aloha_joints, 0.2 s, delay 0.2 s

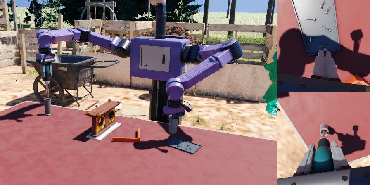R joints 146 69 31 83 73 107 -112, 491 -520 248, 0 0 -100, 99 -15 0, 35. L joints 114 51 44 106 -64 -71 -53, 482 263 66, 1 1 -100, 86 -52 0, 2. Torso joints 721. Base. Camera 1642 650 593, -86 -43 -27, -45 89 2
[1.983, 0.883, 0.771, 1.856, -1.109, -1.244, -0.928, 0.02, 2.555, 1.212, 0.545, 1.447, 1.279, 1.870, -1.954, 0.37, 0.721, 0.000, 0.000, 0.000]

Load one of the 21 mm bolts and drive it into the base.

[2.019, 0.791, 0.807, 1.942, -1.220, -1.287, -0.970, 0.05, 2.576, 1.126, 0.620, 1.582, 1.324, 1.918, -1.771, 0.26, 0.720, 0.000, 0.000, 0.000]
